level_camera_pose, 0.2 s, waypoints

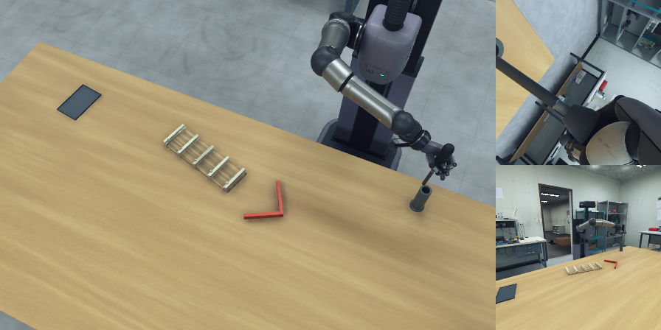R 559 1301 771, 21 45 -87, 95 11 29, 0, tips 13 39 101, 20 39 104, 4 32 98, -9 33 67. Base. Camera 1552, -1 85 53, 100 1 0
R640825443521545413595511529000t500500500i500500500m500500500r500500500 B500500500

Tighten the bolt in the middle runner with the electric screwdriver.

R629823446508545411598511514000t499518492i493481489m499497498r500501489
